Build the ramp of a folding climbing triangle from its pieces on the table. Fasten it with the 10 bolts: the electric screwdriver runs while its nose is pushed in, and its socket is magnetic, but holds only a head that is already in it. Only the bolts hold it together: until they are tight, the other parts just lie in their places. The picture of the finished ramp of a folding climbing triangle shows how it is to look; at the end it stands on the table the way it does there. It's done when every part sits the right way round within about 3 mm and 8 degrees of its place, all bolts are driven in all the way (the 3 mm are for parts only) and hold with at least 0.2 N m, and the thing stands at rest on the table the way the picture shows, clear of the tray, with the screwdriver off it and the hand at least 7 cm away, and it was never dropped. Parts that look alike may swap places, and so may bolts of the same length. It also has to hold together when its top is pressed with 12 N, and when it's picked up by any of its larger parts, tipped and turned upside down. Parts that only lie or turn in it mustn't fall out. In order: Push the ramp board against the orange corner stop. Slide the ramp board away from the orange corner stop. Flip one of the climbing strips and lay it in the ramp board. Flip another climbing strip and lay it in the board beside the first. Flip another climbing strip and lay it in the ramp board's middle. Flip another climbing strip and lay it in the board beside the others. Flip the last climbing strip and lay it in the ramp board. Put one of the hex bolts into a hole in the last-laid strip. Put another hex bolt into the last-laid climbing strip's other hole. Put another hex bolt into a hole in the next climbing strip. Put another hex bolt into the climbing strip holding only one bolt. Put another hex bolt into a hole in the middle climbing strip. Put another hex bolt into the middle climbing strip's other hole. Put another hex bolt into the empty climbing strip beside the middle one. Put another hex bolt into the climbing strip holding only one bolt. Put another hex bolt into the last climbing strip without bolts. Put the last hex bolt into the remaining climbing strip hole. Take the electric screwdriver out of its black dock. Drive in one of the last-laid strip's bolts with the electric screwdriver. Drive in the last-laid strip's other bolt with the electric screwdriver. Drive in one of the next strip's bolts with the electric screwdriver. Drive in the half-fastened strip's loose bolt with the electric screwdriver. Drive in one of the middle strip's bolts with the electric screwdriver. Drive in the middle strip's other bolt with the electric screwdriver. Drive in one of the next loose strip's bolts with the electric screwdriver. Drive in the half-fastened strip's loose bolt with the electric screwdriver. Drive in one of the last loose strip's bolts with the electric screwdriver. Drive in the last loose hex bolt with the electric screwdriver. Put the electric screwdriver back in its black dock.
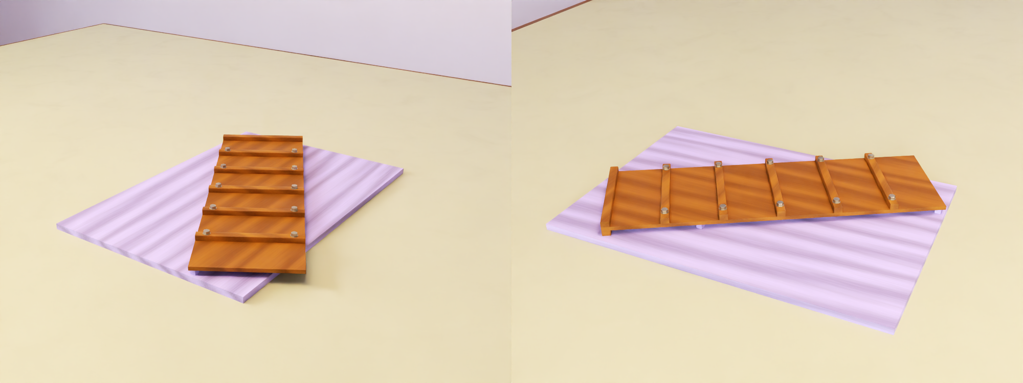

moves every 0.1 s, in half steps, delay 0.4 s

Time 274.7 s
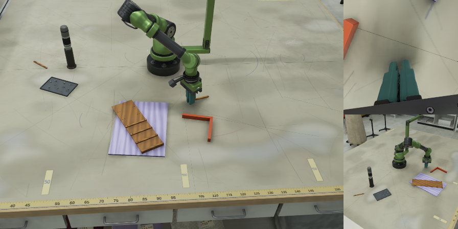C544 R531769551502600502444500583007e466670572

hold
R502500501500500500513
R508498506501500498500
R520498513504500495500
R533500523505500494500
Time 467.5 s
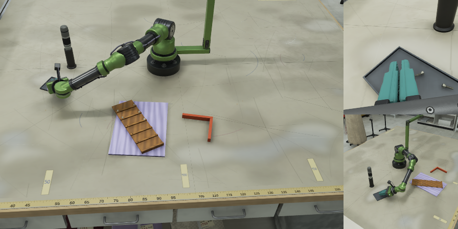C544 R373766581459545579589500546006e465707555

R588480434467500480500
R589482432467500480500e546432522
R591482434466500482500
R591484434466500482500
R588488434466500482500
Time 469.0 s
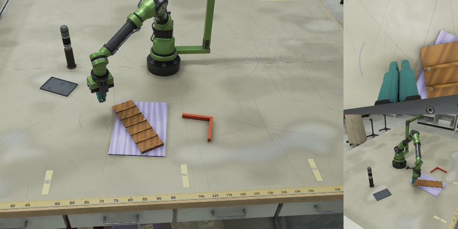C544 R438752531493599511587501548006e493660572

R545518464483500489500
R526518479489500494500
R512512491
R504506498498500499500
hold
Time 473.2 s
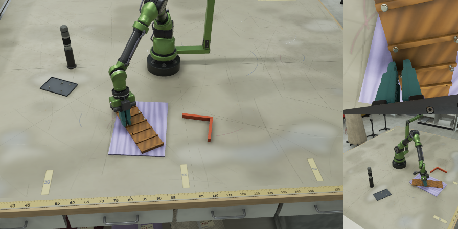C544 R463767513510597479587501549011e492660572

hold
hold
hold
hold
hold
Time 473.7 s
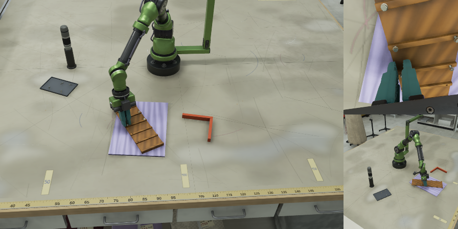C544 R463767512510597479587501549011e492660572

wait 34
R500498500
R500494500
R499488502499500502500
R491476508498496506500
R479468517497490510500
R459464531494480518500
R442466546491470526500
R427474560491462536500
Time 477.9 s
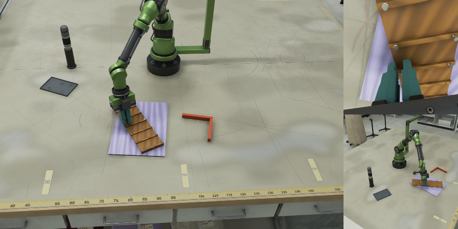C544 R462765513509597478587503549011e492659572

R418484568490458543500
R413490572493456545500
R420492565496460542500
R452496539498476526500
Re481496521
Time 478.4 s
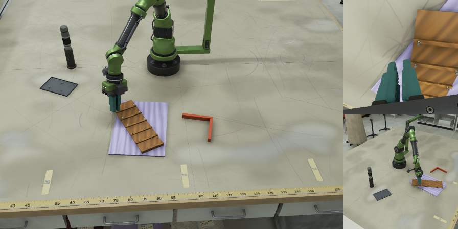C544 R448757525493596471569525568011e491651584

hold
Re482498514
R500500500e478500516
Re481500515
Re483500512
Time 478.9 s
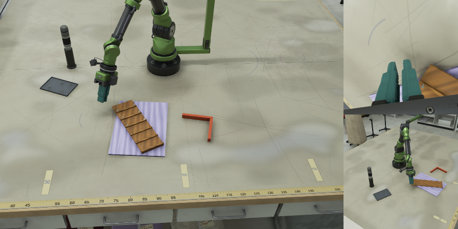C544 R435756536478591465543542580011e485647595

Re483500512
R488500509501494506515
R456500537499480524500
R425500561500466540500
R413502572502460550500
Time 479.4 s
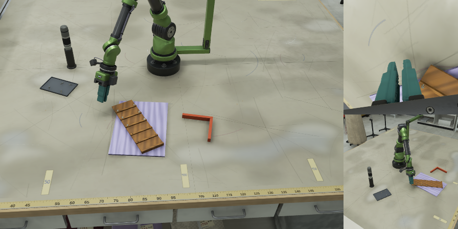C544 R435756536477591465543541580011e480647598

R413504572506462552500e484504508
R414508573508464552500e490510480
R415510571510464550500e482518464
R415510571511466551500
R413512572513470555500e449538458
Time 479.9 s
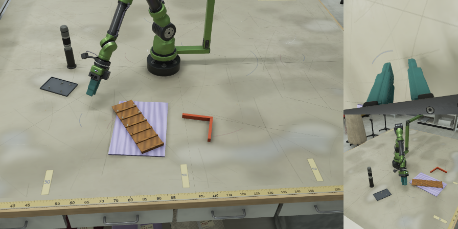C544 R419756549460582459508548587026e475646605

R413516572515472557500
R415520568517476553500e427566454
R423520562516480548500e432574451
R438518548514484541500e441574455
R456514534508490529500e460560467
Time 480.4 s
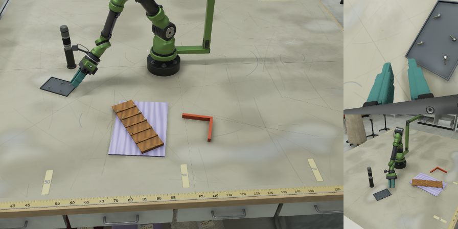C544 R396759568439562451461530587026e467652597

R474508521505494516500e477542475
R488502509
R498500503500500503500
hold
hold
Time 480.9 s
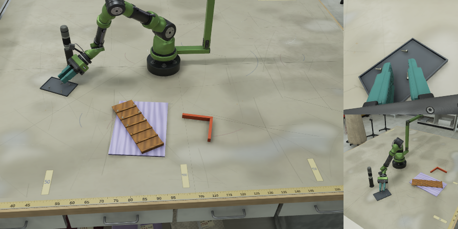C544 R380764582428545447442502581026e451670587

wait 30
R500502500500500500497
R500504500
R500508500
R500512500500500500497
R500516500
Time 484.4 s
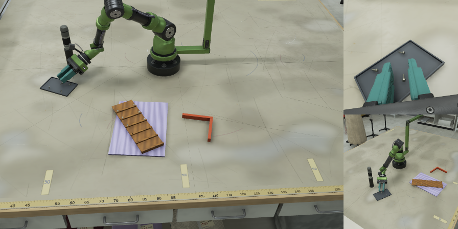C544 R379764582427544447441500581026e450672585

R499516502500500500497
R500512500e497516488
R500506500500500500497
R500504500e502512484
hold
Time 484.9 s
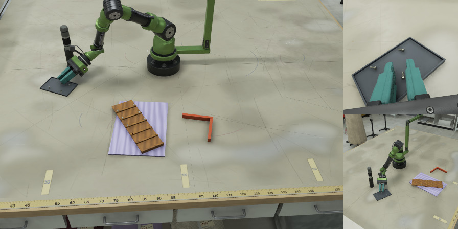C544 R379767582427544447441500581020e448674585

hold
R503504500501500498497
hold
R502504501501500498497
hold
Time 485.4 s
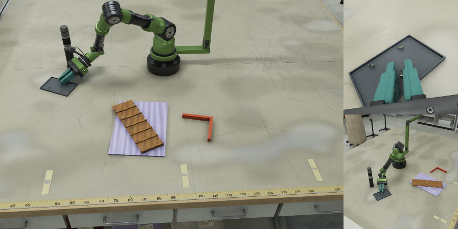C544 R379768583427543447441500581014e448677582

R499504502500500500497
hold
hold
hold
hold
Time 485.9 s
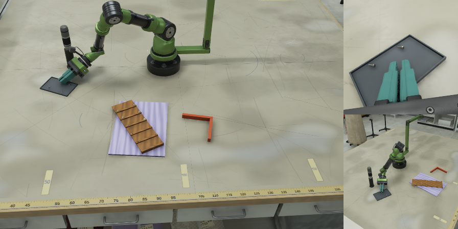C544 R379768582427544447441500581007e448677582

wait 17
R502502501
R502496501
R503488500498502496500
R509478494493506490500
R521472486483512479500
R538468474471518465500
R549472465460526454500
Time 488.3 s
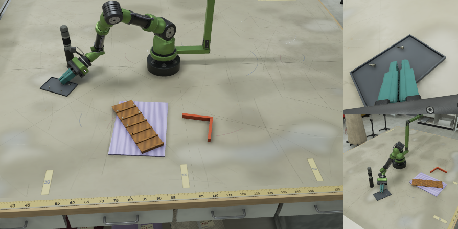C544 R379767582427544447441500581006e448677582

R559478459452534444500
R564482453452540438500
R565482454454542435500
R565484454456544436500
R564486456459546436500
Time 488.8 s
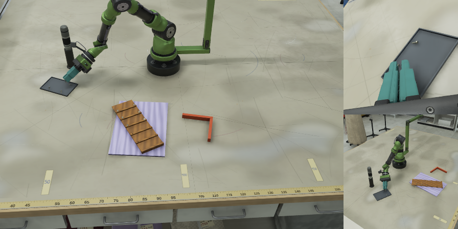C544 R388760576432550447461536584006e457665586

R564488456461550435500
R564490459467552435500
R566490457470554437500
R563490457473558439500
R563492457478558443500
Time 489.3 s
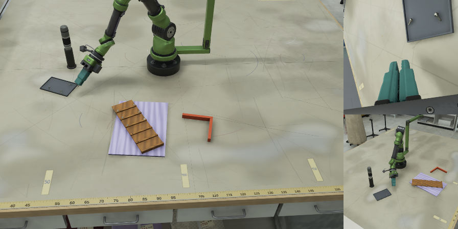C544 R405756564445565448527573562006e472650596

R556494462483554449500
R552496464487552455500
R552496462490558454500
R559496459491566453500e506500495
R566496457494570452500
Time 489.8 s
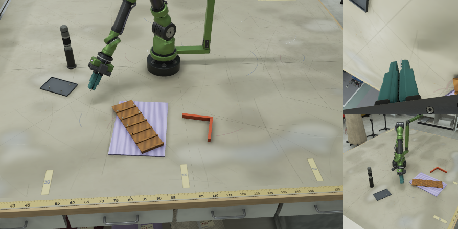C544 R423753552459579455584552514006e481644606

R568498454495572454500
R566498457499576459500
R564498456502578464500
R564498456503578470500
R564500456505580474500
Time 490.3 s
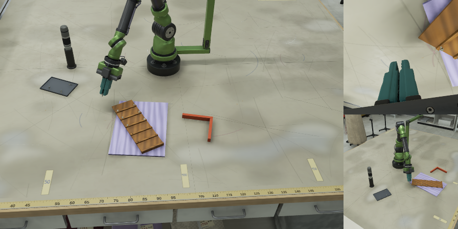C544 R438752542472591468589512457006e483644607

R564500456507582478500
R564500456509582482500
R564502456510584487500
R567502455509584492500
R567504455510584497500
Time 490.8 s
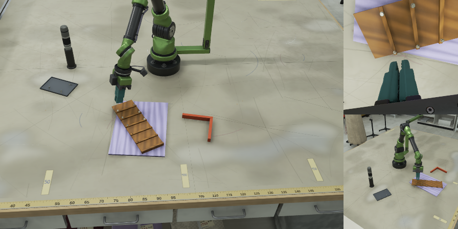C544 R455751530483598487538494408006e486646596

R565506454510584500500
R564508456509584504500
R562512459508580509500
R554516466507568508500
R542518472505552506500
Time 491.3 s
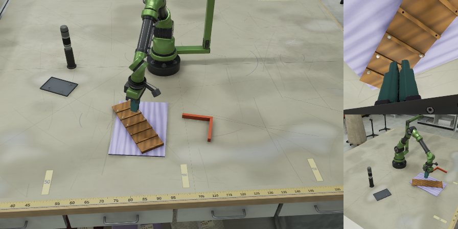C544 R473752517489599507461502408006e493653580

R526516482504534505500
R512514491500516503500
R502508497499506502500
hold
hold
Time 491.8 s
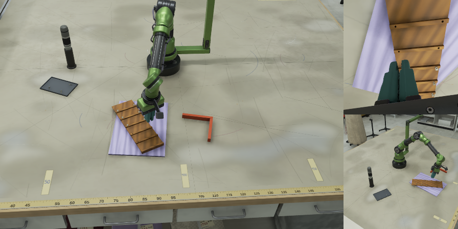C544 R487756508491598520415503447006e502665566

R500500500
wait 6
R500504500
R501510498
R501518498
R502524497
R502526497
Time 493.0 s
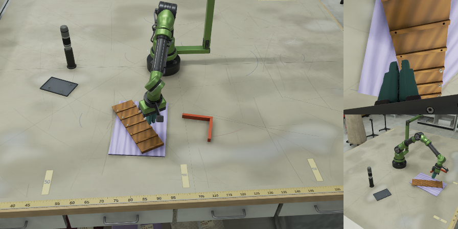C544 R488757507491597521413502451006e503667565

R502524497
R501520498
R500514500
R500510500
R500506500
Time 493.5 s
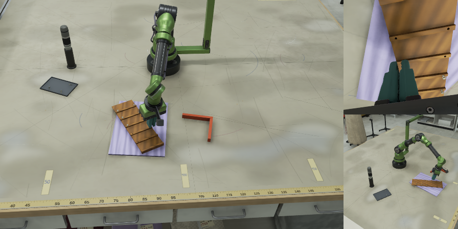C544 R488762507491597521413502452006e503669563

R500504500
R500504500
hold
hold
hold
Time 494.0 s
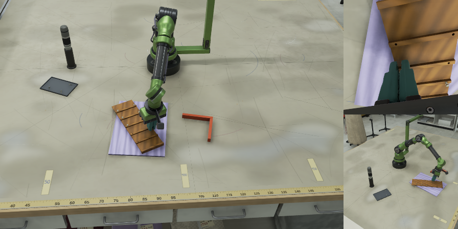C544 R489765506491597521413502451006e503671562

hold
hold
hold
R500502500
hold
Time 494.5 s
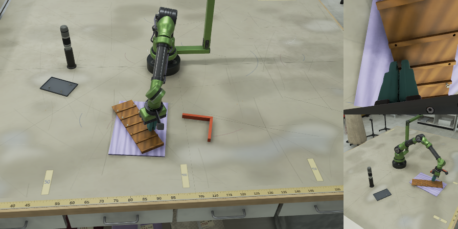C544 R489766506491597521413502451006e503671561

R500504500
R500506500
R500506500
R500504500500500500505
hold
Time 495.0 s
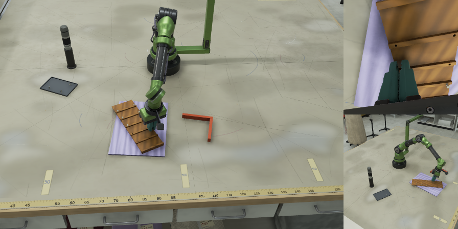C544 R489766506491597521413502451006e503671561

R500500500
hold
hold
hold
hold
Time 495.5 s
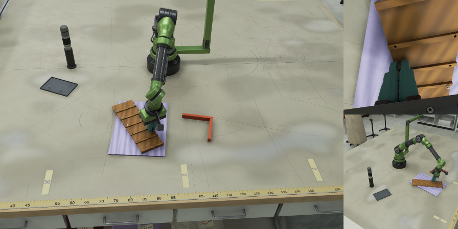C544 R488767506491597521413502451009e503671561

hold
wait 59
R500496500
R500490500
R495480504
R487472507497502500500
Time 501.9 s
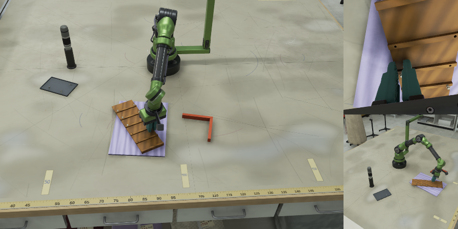C544 R488767506491597521413502451011e503671561

R468468519496504499500
R448468528491504498500
R431474538488506499500
R416484544487508497500
R408490551485508496500
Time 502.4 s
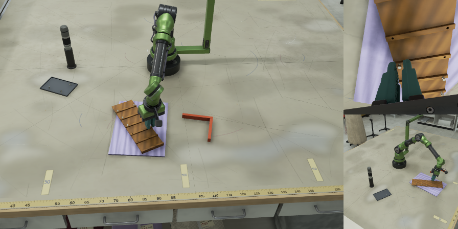C544 R486762508491598519412501452011e503669563

R409492554485508496500
R410494552485508496500
R408498551485508496515
R408500551484508495500
R408500551484508495500
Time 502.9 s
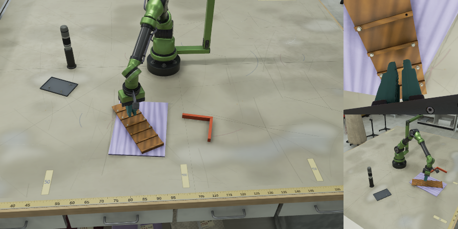C544 R466757519494600508409498458011e495658574

R407502552485508496500e448492536
R409504554485508496500
R410508552485508496500
R410508549485508496500
R408510551484508495500
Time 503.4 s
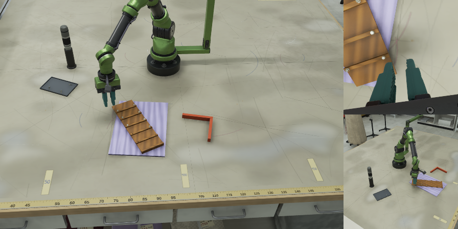C544 R441757533499600493406496465026e483653584

R411510550485508493500
R411512550486508495500e447524510
R410514549486508495500e451532498
R410518549485508493500e448540493
R411518550485508493500e443548492
